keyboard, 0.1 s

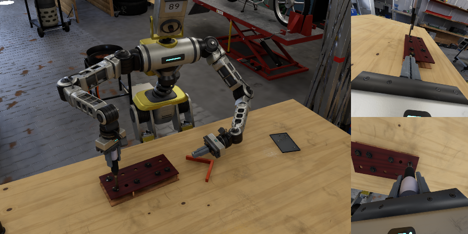R -231 831 965, 0 100 0, -57 0 -82, 34. L 89 930 1121, -89 19 -42, -42 0 91, 2. Base. Camera 1794, 0 55 84, 100 0 0

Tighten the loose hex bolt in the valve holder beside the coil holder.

R> d1 f1 x34 L> x1
